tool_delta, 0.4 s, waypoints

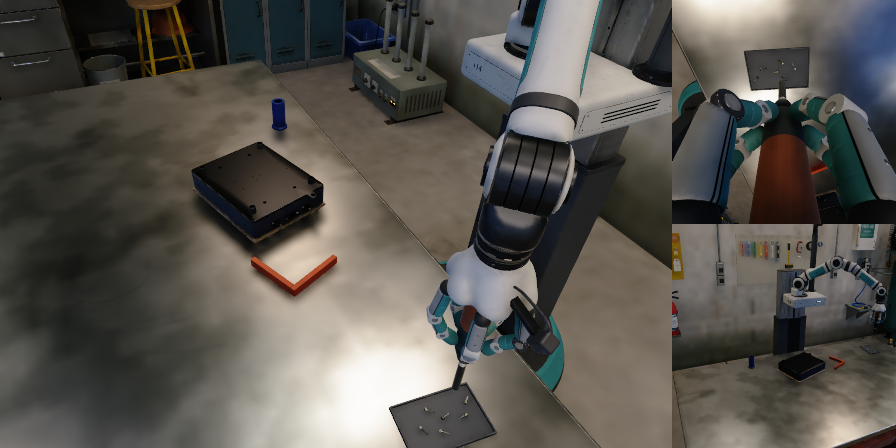R 186 518 387, -1 100 0, -79 -1 62, 30, tips 0 -22 145, 20 -6 146, 13 18 146, -15 20 146, -23 -7 146. Base. Camera 773, 2 65 76, 100 -2 0

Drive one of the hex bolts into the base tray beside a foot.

R472490549499499539485t500517491i469508478m484482487r513472481l534514473 B500500500
